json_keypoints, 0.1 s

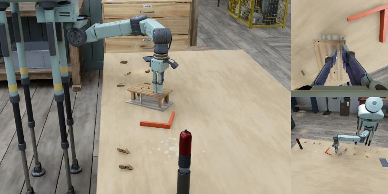R 618 -472 104, -3 2 -100, -57 -82 0, 16. Base. Camera 429 -2030 760, 7 91 -41, 100 -8 0
{"arm": {"points": [622.1, -475.0, 224.4, 628.3, -457.3, 104.5, 607.9, -486.9, 104.5]}, "base": [0.0, 0.0, 0.000]}

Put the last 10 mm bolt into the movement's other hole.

{"arm": {"points": [622.2, -474.7, 237.4, 628.6, -456.9, 117.5, 608.1, -486.5, 117.4]}, "base": [-0.1, -0.1, 0.000]}
